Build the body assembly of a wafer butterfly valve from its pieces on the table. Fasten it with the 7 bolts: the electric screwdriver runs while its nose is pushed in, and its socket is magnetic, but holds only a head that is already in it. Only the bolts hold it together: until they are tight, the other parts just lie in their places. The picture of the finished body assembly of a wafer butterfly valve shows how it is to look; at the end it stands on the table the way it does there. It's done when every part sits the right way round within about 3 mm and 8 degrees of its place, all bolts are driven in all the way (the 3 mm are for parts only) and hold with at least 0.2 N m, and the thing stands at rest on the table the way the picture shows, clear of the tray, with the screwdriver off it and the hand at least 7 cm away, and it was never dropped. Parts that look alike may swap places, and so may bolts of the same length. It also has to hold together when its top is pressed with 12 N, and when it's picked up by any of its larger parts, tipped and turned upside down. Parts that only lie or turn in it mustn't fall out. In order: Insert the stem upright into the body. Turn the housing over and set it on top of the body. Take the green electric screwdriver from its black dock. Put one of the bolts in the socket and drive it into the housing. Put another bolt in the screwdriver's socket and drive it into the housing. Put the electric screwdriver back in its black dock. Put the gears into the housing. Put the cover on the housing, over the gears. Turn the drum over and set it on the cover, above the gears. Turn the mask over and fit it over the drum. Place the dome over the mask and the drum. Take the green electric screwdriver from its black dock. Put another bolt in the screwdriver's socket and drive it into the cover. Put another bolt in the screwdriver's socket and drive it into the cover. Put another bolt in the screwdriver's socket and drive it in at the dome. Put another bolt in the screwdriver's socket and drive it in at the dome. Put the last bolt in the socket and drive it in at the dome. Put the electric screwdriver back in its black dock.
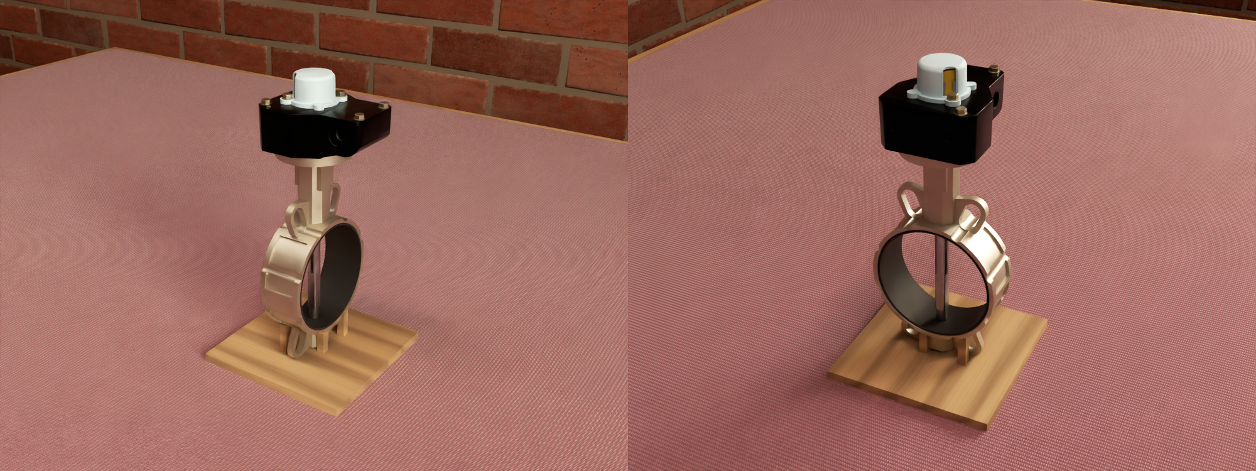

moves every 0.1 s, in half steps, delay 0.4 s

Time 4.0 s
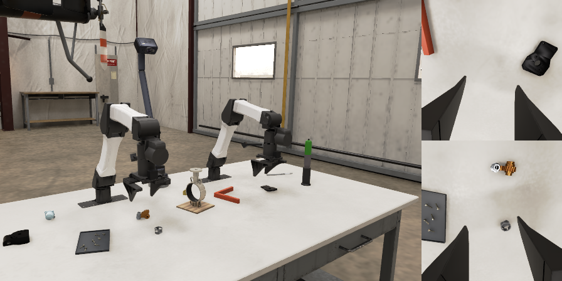C510 R442601534500600502579498562075 L557603625498600500578501562075

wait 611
L500498500
L500498500498500499500
hold
hold
hold
hold
hold
hold
hold
hold
R500498500
hold
hold
hold
R500496500498500499500
hold
hold
hold
hold
hold
hold
hold
hold
hold
hold
hold
hold
L502496501
R499494502496496499500 L508492509498498496500
R501490506491490498500 L518490516495494494500
R507488513486482495500 L534492534495488491500
R516486522482474494500 L554494555493480487500
R527480531476464489500 L575494579489470484500
R535478537469456484500 L592494594488464480500
R536478538466452481500 L597496606487458477500
R535480540465450480500 L596502615487456475500
R537482537466448479500 L589506620490454474500
R539484535464448477460 L583508625490454474460
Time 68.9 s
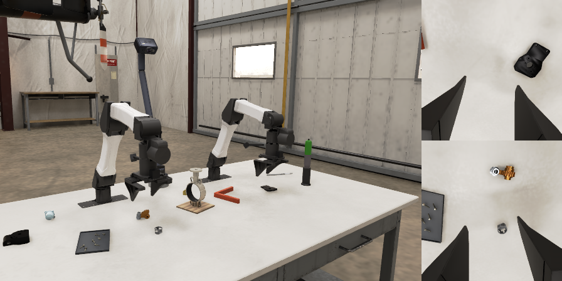C510 R443601537501600500574500567075 L561604630500600499573501568075

R541484535464448477460 L577508626491454473460
R544484534464448477460 L571506626492454471460
R550480534464448477472 L560506628495456471479
R554476532463450476500 L549504629495456471500
R555472530463450476500 L540504635498454470500
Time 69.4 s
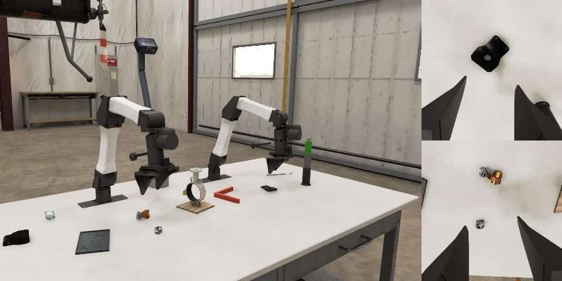C510 R449598547512598487553504584068 L576605651509599495550499587064

R554470532463450476500 L534504643499454472500
R553466533464452475500 L535502647501452470500
R553464536464452475500 L543502650503454470500
R551464542465452473500 L559502652505454471500
R551464545465452473500 L570502651506456472500
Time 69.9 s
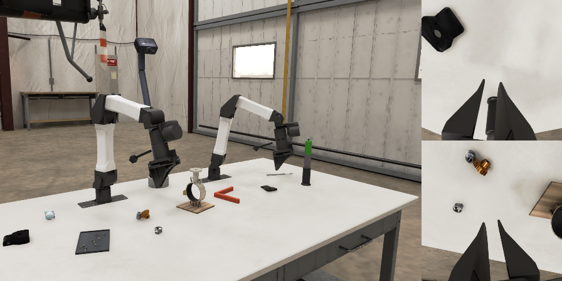C510 R456596556528593478528514595019 L585608674522598497522498598022

R548462550466452471500 L566502640508462476500
R546462551466454471500 L555506621508468481500
R544460554466454469500 L546506591507476485500
R541458558466456469500 L536502564
R537458559467456467500 L529496538506492489500
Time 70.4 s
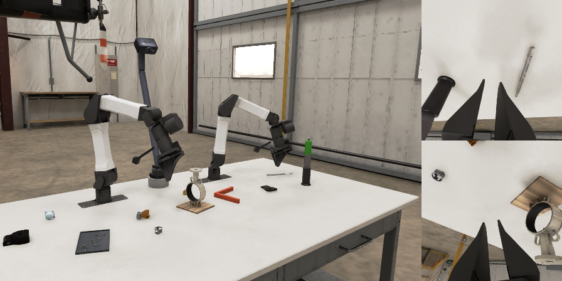C510 R464592565547584474504528596019 L590609701534594505491498600022

R533454561467458467500
R529452563467458464500 L521496516
R525448565468458463500
R520446569469458461500
R514444569471460459500
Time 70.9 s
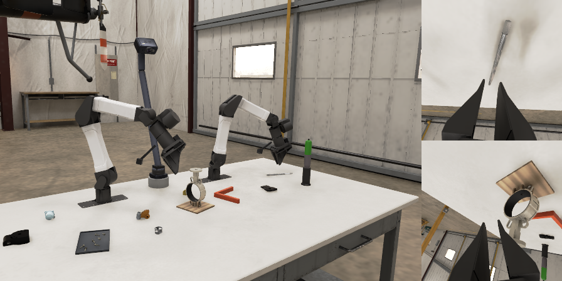C510 R470587577565572478483543589019 L595611716539591513475497597022

R512442570472460458500
R508444572474462459500
R505444572475462458500
R505444575476464456500
R504442579477464454500
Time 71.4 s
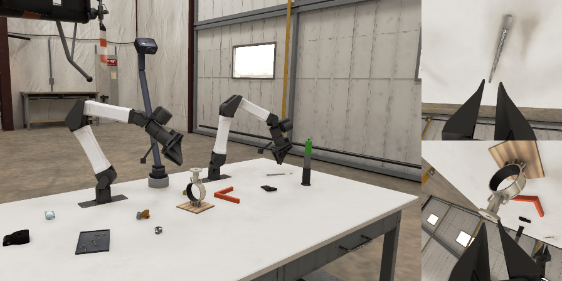C510 R473580590582556488471559575019 L596611716540591513475497597022

R506440583478466453500
R506436586481466450500
R503432584484468449500
R501434574487472452500
R498438562489478456500
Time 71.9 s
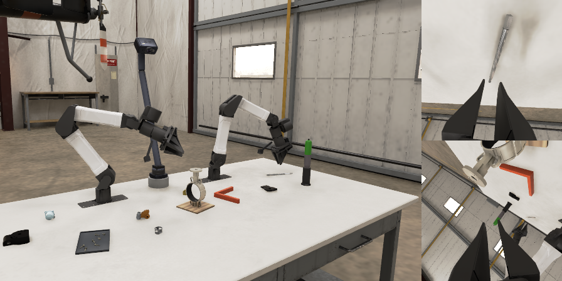C510 R473573605593537504469573560019 L596611716540591513475497597022

R497446543491484463500
R496460528495490471500
hold
R498482503
hold
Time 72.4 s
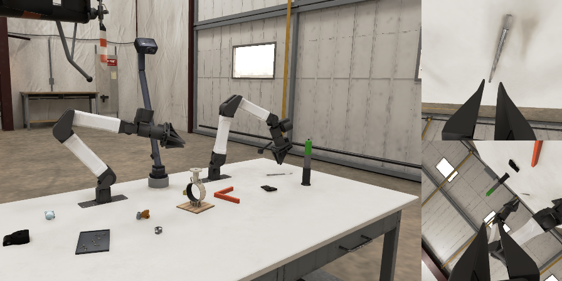C510 R473565620596516522475584547019 L596611717540591513475497597022

R498494499498502493500
hold
hold
hold
hold
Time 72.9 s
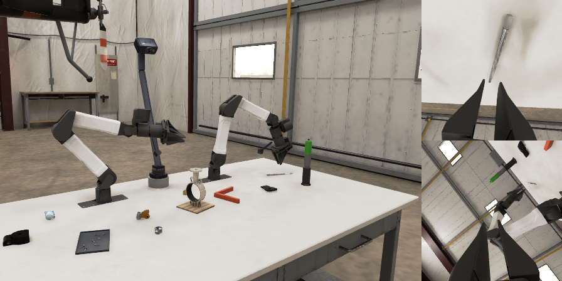C510 R473561624596506526482587545019 L596610717540591513475497597022

hold
hold
hold
hold
hold
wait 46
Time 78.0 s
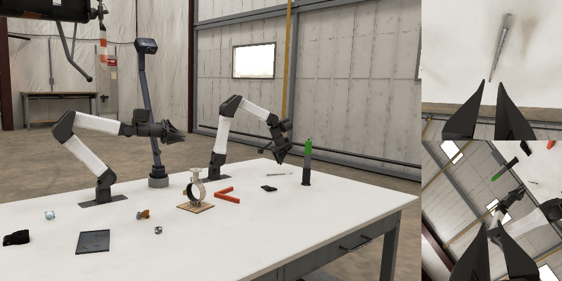C510 R473560624596505526483588545019 L596610717540591513475497597022

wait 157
L509504505503500502500
L508512499504500505500
L508528499504502511500
L509546502505500516500
L510560503507500521500
L511568506507500523500
L511566511506498522500
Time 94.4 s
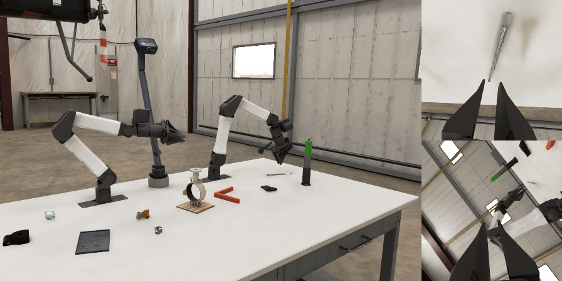C510 R473560624596505526483588545019 L597611717540591513475497597022

L512560520504496518500
L514548521503496515500
L511540519501496511500
L507530513
L504524511502498507500
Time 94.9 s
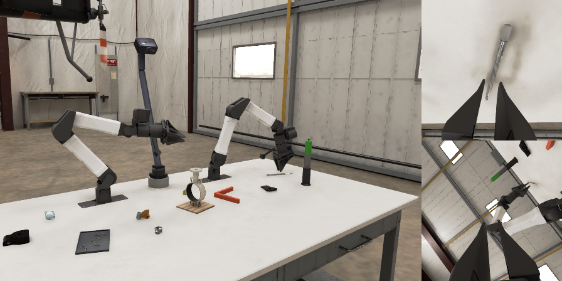C510 R473560624596505526483588545019 L597622717529595515476493597022

L504526511
L503526510
hold
L503526510
hold
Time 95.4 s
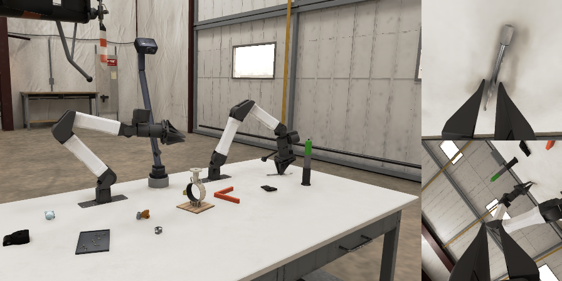C510 R473560624596505526483588545019 L598626718524596514475492597022

hold
hold
hold
hold
hold
hold
hold
hold
hold
hold
hold
hold
hold
hold
hold
hold
hold
L503526510502498504500
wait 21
L501524508
L498510503503500502500
L494496498504502501500
L492492497507502501500
L490490497510502500500
L488490499512502501500
L487492500
L484494501
L484496501505500504500
L483496499505500504500
hold
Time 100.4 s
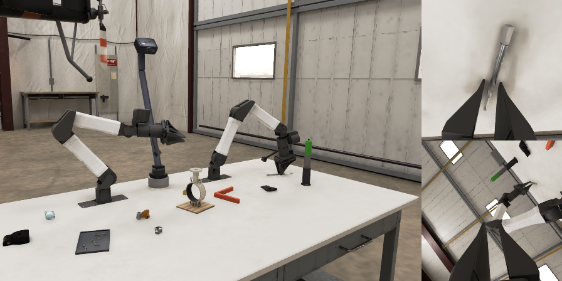C510 R473561624596505526483588545019 L598625717524596516476490597022

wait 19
L484496501503500502484
hold
hold
L486496499
hold
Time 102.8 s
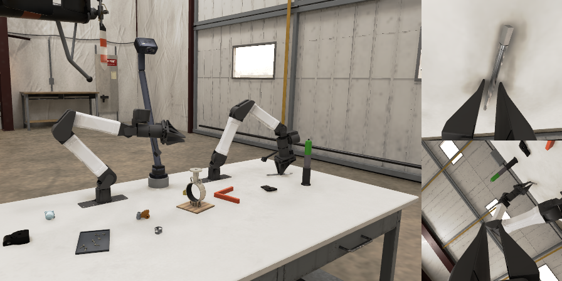C510 R473561624596505526483588545019 L598625717524596517477488597022

L486496499503500502497
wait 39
R501498498500502497500 L488492499
R507502501504500498500 L500476500504500498500
R518506504507498498500 L508458499503500492500
R529506508508496496500 L512440491499500492500
R541508512509494495500 L512424479495502491500
R541506512511494493500 L509406456490504487500
R535500514510494490500 L499402426485510486500
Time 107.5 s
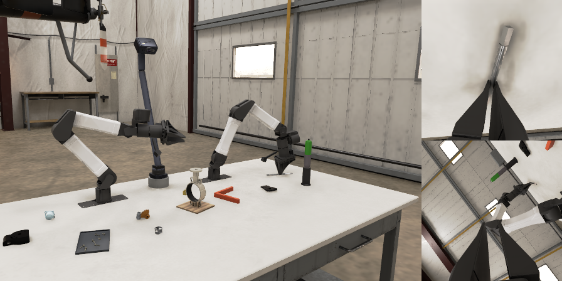C510 R473561624596505526483588545019 L597625718524596518477488596008

L475422389478516493500
R513492510 L449446357471520498500
L431464335465524503500
L413476326461526508500
L405480322459526511500
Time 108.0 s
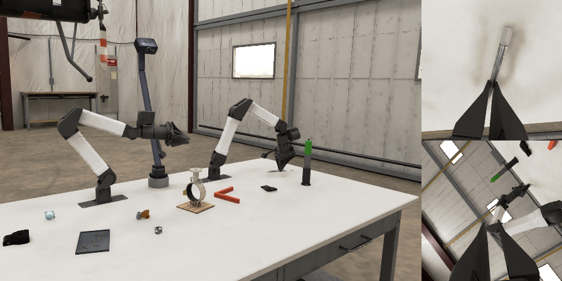C510 R478563625596504527483587546019 L598619715525595516478490597008

L413472326457526510500
L419466331454526510500
L416462334455528513500
L407458339454528517500
L395454342456530521500
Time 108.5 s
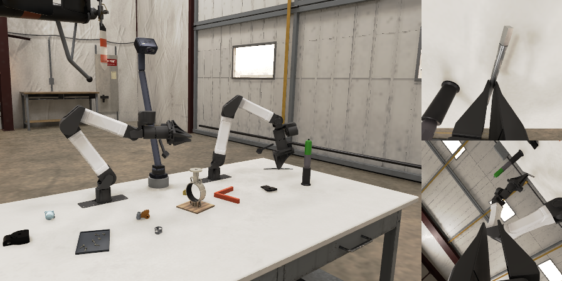C510 R480560626596499528486587548019 L589612690526596497494505600008

L381450350458530525500
L374446359458530528500
L367444371460530532500
L363442383462530536500
L353438396464532540500
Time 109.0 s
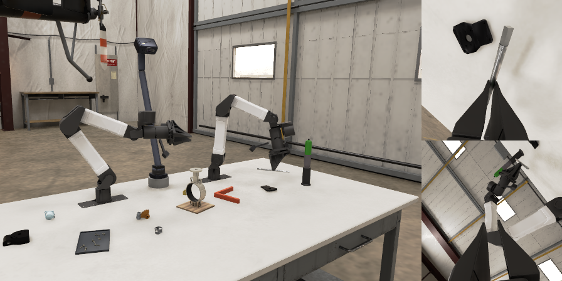C510 R480560626596499528487587548019 L577607662519594472512526596008

L343432408465532541500
L333424418467532543500
L328416425468532544500
L324406429468534544500
L324404434472534546500
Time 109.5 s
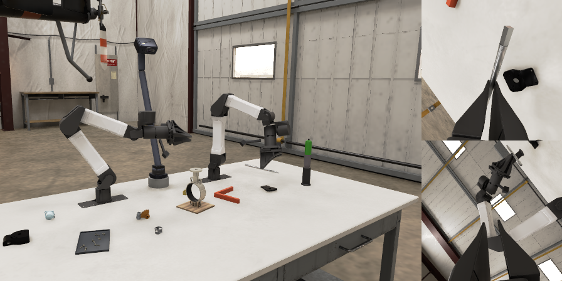C510 R480560626596499528487587548019 L559600640498588453526546585008

L328410437478534551500
L333414441484534553500
L337412439487534553500
L344408440485534552500
L360412449489532550500
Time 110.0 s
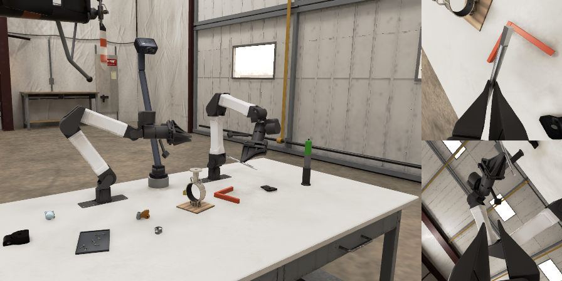C510 R480560626596499528487587548019 L533589626471577444533564570008

L381422461493528545500
L414438471496520538500
L443450479496512528500
L467460484497506520500
hold
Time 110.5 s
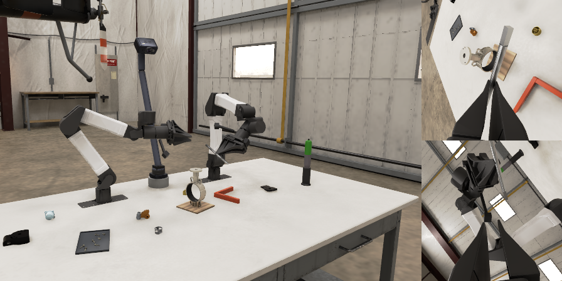C510 R480560626596499528487587548019 L505578617441563449531576557008

hold
hold
hold
hold
hold
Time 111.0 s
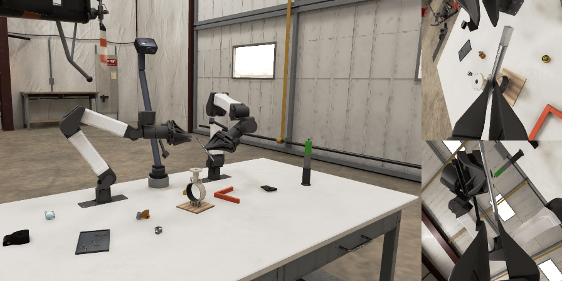C510 R480560626596499528487587548019 L494573615429555455526579555008

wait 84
R505502504500498503500
R509494507495496504500
R516492512492494507500
R522492517490492510500
R525488520490492510500
R522492517491492508500
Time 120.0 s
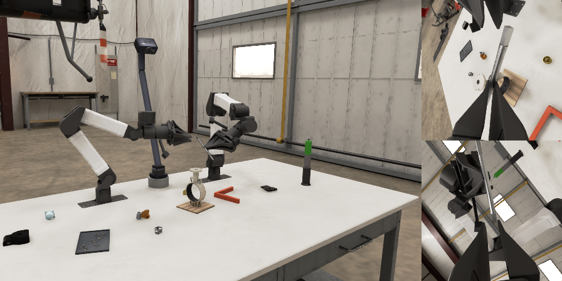C510 R480561626596500528486587548019 L494572614429554455525579555008

R516498512
hold
hold
hold
hold
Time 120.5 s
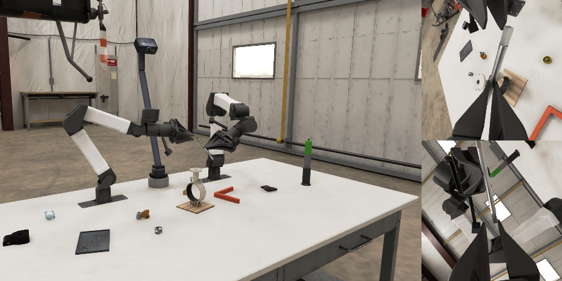C510 R483559628595504531482587545019 L494572614429554455525579555008

hold
hold
hold
hold
hold
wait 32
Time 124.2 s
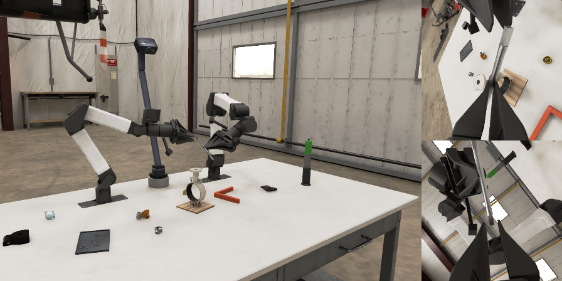C510 R483560628595506532480587544019 L494572614429554455525579555008

hold
R506494502496498502500
R512494501498500503500
R518496504497502508500
R527496508495502509500
R533498510494502511500
R528498509495502509500
R521500506
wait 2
R507496498
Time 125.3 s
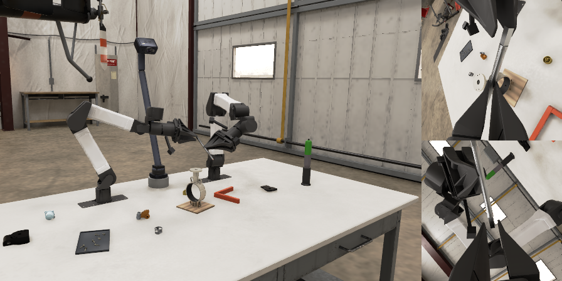C510 R486560630595509531477587543019 L494572614429554455525579555008

hold
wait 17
R506494499499502502481
hold
hold
hold
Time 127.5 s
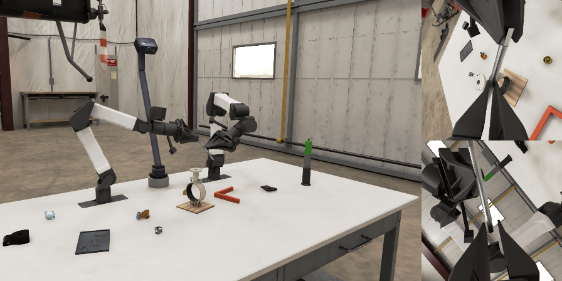C510 R488561630594512531475587542019 L494572614429554455525579555008

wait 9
R504494501502500501500 L496488495496502505500
R502486501502500497500 L498492499498500503500
R500482503502500494500 L500496503499500502514
hold
R500482503
R502482501
L498496503
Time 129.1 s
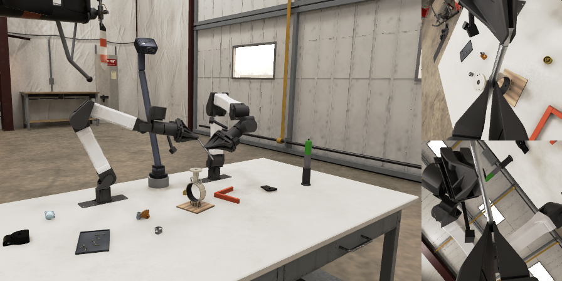C510 R488561630594512531476588542005 L494572614429554455525579555008

hold
hold
hold
hold
hold
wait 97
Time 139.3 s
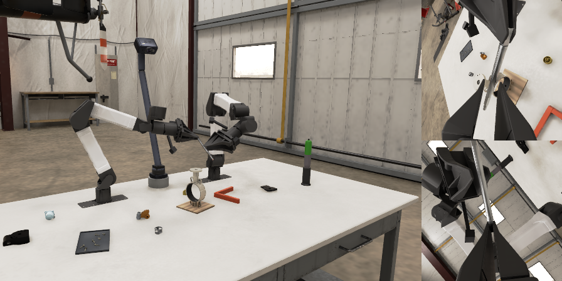C510 R488560630594511531476588542005 L494572614429554455525579555022

hold
R501486498502500497500
R500488497
R494496495501502498500 L502490501498502503500
R491500493502504501500 L506486499496502505500
R489480484507508501500 L516480502495502504500
R491456473513514500500 L526476505
R498446463520522503500 L542484502492504494500
R507436455526528505500 L549498495489508484500
R513424447534534506500 L542518479481514475500
R513430437538540509500 L532540459475520468500
R513446434540544514500 L523568447471522462500
R511462437541546516500 L519590436468524460540
R511476440542546518500 L516596424465524457540
